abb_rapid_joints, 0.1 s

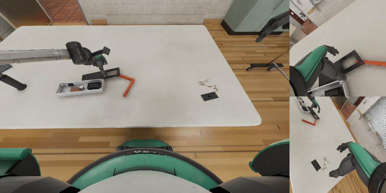R joints 16 71 30 108 99 -97 -22, 412 -402 317, 0 3 -100, 76 65 2, 84, tips 15 -3 124, 23 97 125, 6 96 125, -10 40 66, -21 39 60. L joints 107 58 -120 107 -134 49 -96, 567 242 65, 4 -8 -100, -98 -20 -3, 85, tips 15 3 125, 24 -96 126, 6 -96 125, -10 -40 66, -22 -39 60. Torso joints 220. Base. Head 0 52. Camera 138 0 492, 49 0 -87, 0 -100 0
T_ROB_R: MoveAbsJ [16.4,70.6,30.4,108.1,99.0,-97.1,-21.9], vmax, fine, tool0;
T_ROB_R: g_MoveTo 84.4;
T_ROB_R: Set_thumb [14.9,-3.0,124.4];
T_ROB_R: Set_index [23.4,96.5,125.4];
T_ROB_R: Set_middle [6.0,96.4,125.3];
T_ROB_R: Set_ring [-9.9,40.4,66.0];
T_ROB_R: Set_little [-21.4,39.0,59.8];
T_ROB_L: MoveAbsJ [106.7,58.3,-119.6,106.8,-134.1,49.0,-95.9], vmax, fine, tool0;
T_ROB_L: g_MoveTo 84.7;
T_ROB_L: Set_thumb [14.9,3.4,124.9];
T_ROB_L: Set_index [24.0,-96.2,125.8];
T_ROB_L: Set_middle [6.2,-96.3,125.5];
T_ROB_L: Set_ring [-9.9,-39.9,66.4];
T_ROB_L: Set_little [-21.6,-39.1,59.6];
Set_torso [220.1];
Set_base [0.0,0.0,0.0];
Set_head [0.0,52.1];

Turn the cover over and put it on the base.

T_ROB_R: g_MoveTo 84.0;
T_ROB_R: Set_thumb [15.0,-2.9,124.4];
T_ROB_R: Set_index [23.4,96.7,125.4];
T_ROB_R: Set_middle [6.0,96.5,125.3];
T_ROB_R: Set_ring [-9.9,40.4,66.1];
T_ROB_R: Set_little [-21.2,39.0,59.8];
T_ROB_L: MoveAbsJ [105.6,57.8,-119.7,106.1,-135.1,48.3,-95.1], vmax, fine, tool0;
T_ROB_L: Set_thumb [15.0,2.9,124.9];
T_ROB_L: Set_index [23.9,-96.4,125.7];
T_ROB_L: Set_middle [6.2,-96.5,125.5];
T_ROB_L: Set_ring [-9.9,-40.4,66.0];
T_ROB_L: Set_little [-21.5,-39.1,59.6];
Set_base [0.2,0.0,0.0];
Set_head [0.1,52.1];
